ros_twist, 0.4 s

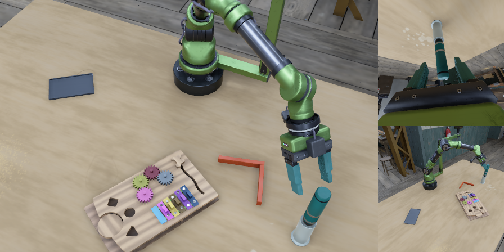R 395 445 216, 37 42 -83, -75 66 0, 66. Camera 936 397 993, -57 -26 -78, -42 91 0

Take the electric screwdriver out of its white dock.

twist: {linear: {x: 0.033, y: 0.039, z: -0.079}, angular: {x: 0.00, y: 0.00, z: 0.00}}
gripper: {position: 0.066}
